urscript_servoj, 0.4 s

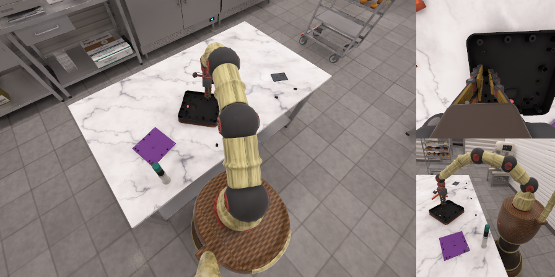R joints 30 56 20 56 0 49 108, 687 -372 60, 0 1 -100, -67 74 1, 14. Torso joints 269. Base. Camera 32 145 983, 38 -30 -88, -62 -78 0
servoj([0.5186, 0.9726, 0.3411, 0.9737, 0.0080, 0.8536, 1.8852])
rq_move(228)
set_torso([0.269])
set_base([0.000, 0.000, 0.0000])

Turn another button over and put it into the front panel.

servoj([0.5180, 0.9732, 0.3451, 0.9767, 0.0081, 0.8461, 1.8857])
rq_move(238)
